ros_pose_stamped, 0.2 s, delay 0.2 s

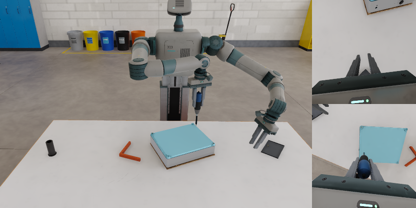R 429 98 265, -1 0 -100, 29 -96 0, 37. L 563 414 74, -1 -30 -96, -96 -26 9, 30. Base. Camera 1648 -142 896, -89 0 -46, 0 100 -1
right_pose: {position: {x: 0.4291, y: 0.0980, z: 0.2647}, orientation: {x: -0.989, y: -0.148, z: 0.005, w: 0.000}}
right_gripper: {position: 0.0372}
left_pose: {position: {x: 0.5631, y: 0.4135, z: 0.0738}, orientation: {x: 0.789, y: -0.596, z: 0.087, w: 0.122}}
left_gripper: {position: 0.0295}
base: {forward: 0.0000, left: 0.0000, turn_left: 0.000}

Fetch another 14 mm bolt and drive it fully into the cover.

right_pose: {position: {x: 0.3812, y: 0.0919, z: 0.2650}, orientation: {x: -0.984, y: -0.177, z: 0.005, w: -0.001}}
right_gripper: {position: 0.0006}
left_pose: {position: {x: 0.5389, y: 0.4635, z: 0.0683}, orientation: {x: 0.587, y: -0.804, z: 0.074, w: 0.058}}
base: {forward: 0.0000, left: -0.0001, turn_left: 0.001}
